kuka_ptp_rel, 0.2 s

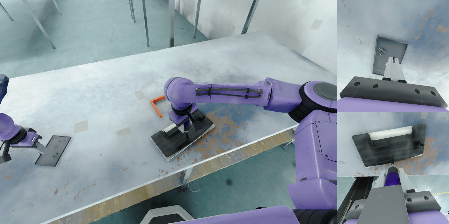R joints 95 38 84 113 -54 -117 85, 442 -124 162, 6 -19 -98, 50 -84 20, 37. L joints 97 81 65 90 -64 -83 23, 468 503 54, 3 -3 -100, 16 99 -2, 2. Torso joints 716. Base. Camera 125 -10 665, 61 -8 -78, -14 -99 0

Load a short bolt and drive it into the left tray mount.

R: PTP_REL {A1 1.94, A2 -4.46, A3 -2.56, A4 -1.04, A5 1.13, A6 -2.52, A7 4.54}
R: GRIP(0.7)
L: PTP_REL {A1 0.52, A2 -3.66, A3 -0.93, A4 -1.63, A5 11.31, A6 -5.64, A7 8.99}
L: GRIP(5.3)
SET_torso({t1 -1.6})
